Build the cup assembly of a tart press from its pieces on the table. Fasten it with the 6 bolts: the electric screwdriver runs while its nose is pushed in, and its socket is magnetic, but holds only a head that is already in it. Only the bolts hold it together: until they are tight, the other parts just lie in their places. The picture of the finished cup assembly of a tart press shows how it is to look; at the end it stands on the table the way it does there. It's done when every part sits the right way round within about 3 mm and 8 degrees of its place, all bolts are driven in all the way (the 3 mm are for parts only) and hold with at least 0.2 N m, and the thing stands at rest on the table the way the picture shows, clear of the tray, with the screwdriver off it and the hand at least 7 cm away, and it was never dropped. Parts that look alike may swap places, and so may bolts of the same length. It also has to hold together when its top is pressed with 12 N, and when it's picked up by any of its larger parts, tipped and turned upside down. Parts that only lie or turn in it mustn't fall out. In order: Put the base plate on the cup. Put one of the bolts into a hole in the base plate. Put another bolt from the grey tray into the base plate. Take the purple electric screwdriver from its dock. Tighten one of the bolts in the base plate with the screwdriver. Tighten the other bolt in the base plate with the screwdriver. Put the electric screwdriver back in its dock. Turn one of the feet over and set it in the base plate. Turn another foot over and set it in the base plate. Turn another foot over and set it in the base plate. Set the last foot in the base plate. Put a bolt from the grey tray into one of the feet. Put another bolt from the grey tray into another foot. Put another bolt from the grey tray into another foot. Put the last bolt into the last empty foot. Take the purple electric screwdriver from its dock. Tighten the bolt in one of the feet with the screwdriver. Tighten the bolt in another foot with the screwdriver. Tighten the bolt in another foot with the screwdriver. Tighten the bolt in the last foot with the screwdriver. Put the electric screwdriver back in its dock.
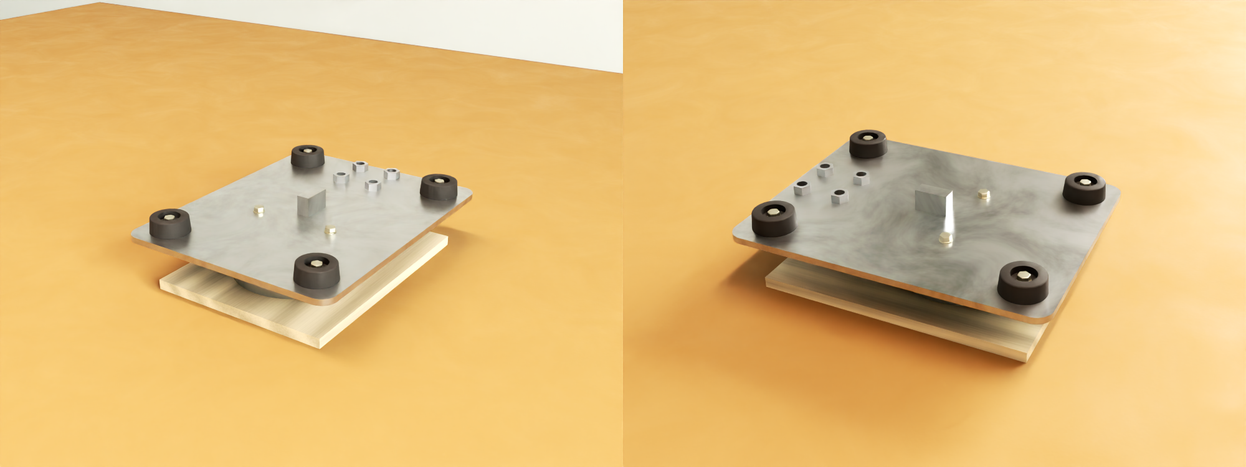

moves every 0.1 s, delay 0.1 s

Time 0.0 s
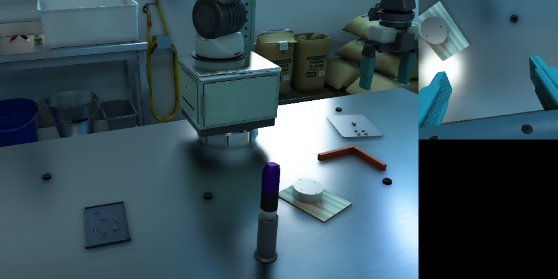C527 R598582478500600500594500533094e546482525

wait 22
R500500501500500500460
R501503506500500500460
R503508513500501500460
R506514524500502500460
R508519533500503500460
R510523541500503500500
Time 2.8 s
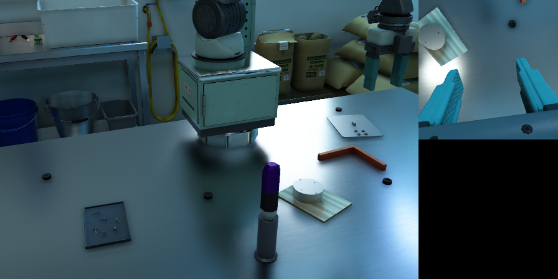C527 R599586485500600500595500532054e548482528

R511525545500503500500
R511525546500503500500
R510525546500503500500
R510525545500503500500
R512526547500504500500
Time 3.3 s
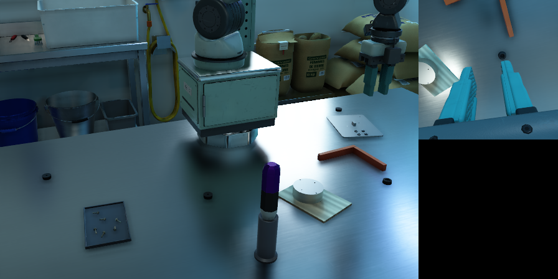C527 R605599508500600500597500526032e555483536

R512525546501504500500
R511524545501503500500
R511525546500503500500
R511525546500503499500
R511525544500503499500
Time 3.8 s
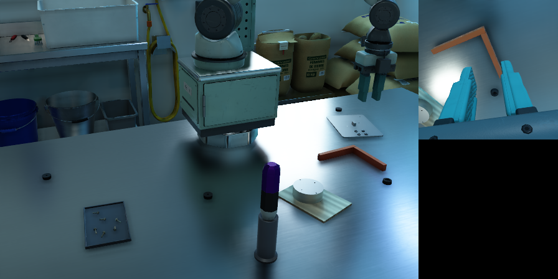C527 R612612531500600500598500520032e566489546

R511526544500503500500
R512527546500504500500
R511526544500504500500
R511526545500503500500
R510527546501503500500
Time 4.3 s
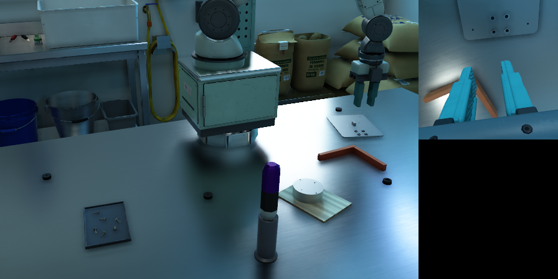C527 R618626554499600500599501514032e577498560

R510525540501503499500
R508523535500503499500
R506518527
R504513518500501500500
R502507509
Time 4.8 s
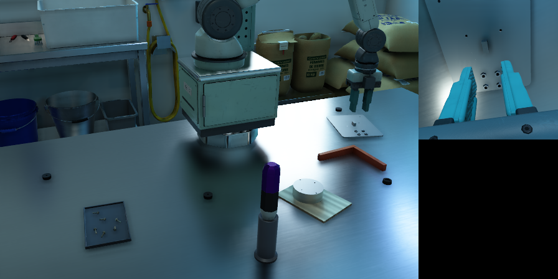C527 R622637572500600500600500509032e583508572

hold
hold
hold
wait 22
R499504501500501500500
R497511502
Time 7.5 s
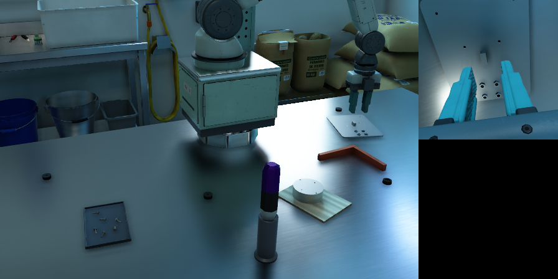C527 R622639574500600500600500509032e583508572

R496519502500501500500
R496524502500501500500
R498524501
R499519501
R500511500
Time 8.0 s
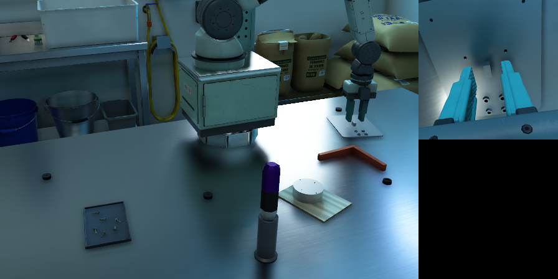C527 R621649574500600500600500507032e588516573

hold
hold
hold
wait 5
R500501500
R500502500
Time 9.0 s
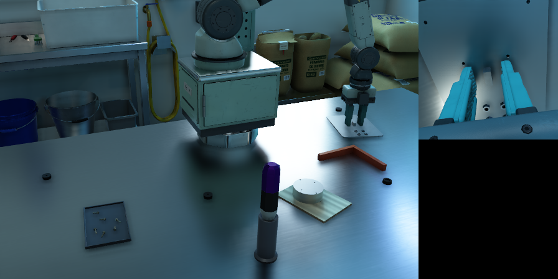C527 R621651574500600500600500507032e588517573

hold
R500501500500500500468
hold
R500502500
R500502500
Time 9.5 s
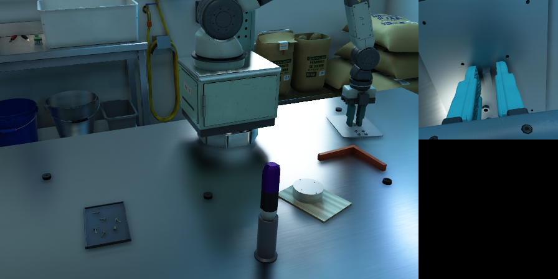C527 R621651574500600500600500507008e588517573

R500501500
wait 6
Re499501507
hold
hold
R500497500
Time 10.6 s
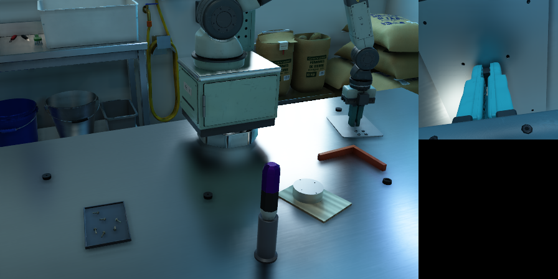C527 R621651574500600500600500507008e588517575

R500493500
R500488498
R498485494500498500500
R493480484500496500500
R487479475500493500500
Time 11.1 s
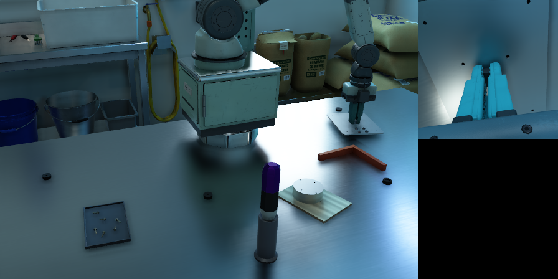C527 R620647573500600500600500509008e586513573

R482482464500491500500
R478488457500490500500
R477491453500489500500
R476493453500489500500
R475495452500489500500
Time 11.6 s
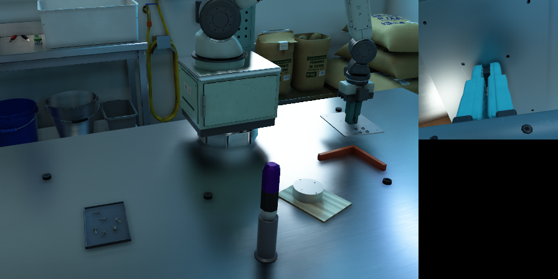C527 R609640553500600500596500527008e582504554

R475496452500490500500
R475497452500490501500
R475498452500489501500
R476498453500489500500
R476497452500489500500
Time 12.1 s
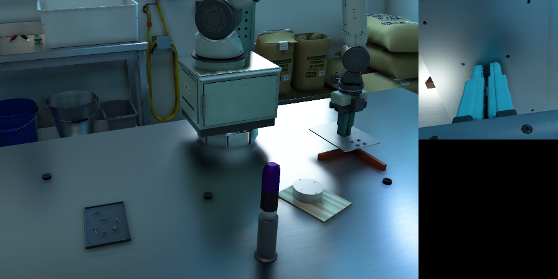C527 R596640528500600500589500545008e575502533

R476497452500490500500
R477498452500490500500
R478498455500490500500
R481498462500491500500
R485497471500494500500
